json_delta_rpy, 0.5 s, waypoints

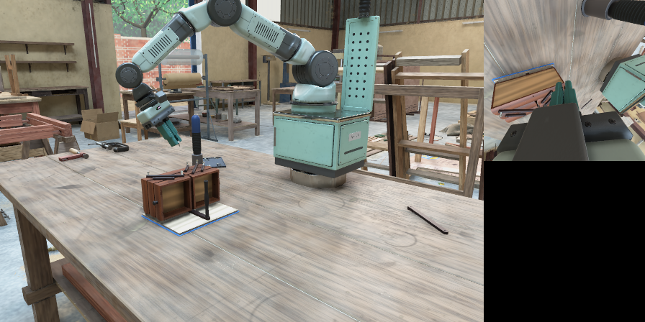R 441 -220 176, -42 30 -86, -91 -19 37, 6. Camera 1030 668 389, -68 -69 -26, -71 70 -1

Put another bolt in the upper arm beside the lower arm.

{"arm": {"position": {"x": 56.8, "y": 85.5, "z": 0.5}, "rotation": {"roll": 14.9, "pitch": -17.7, "yaw": 23.3}, "grip": 0.04}}
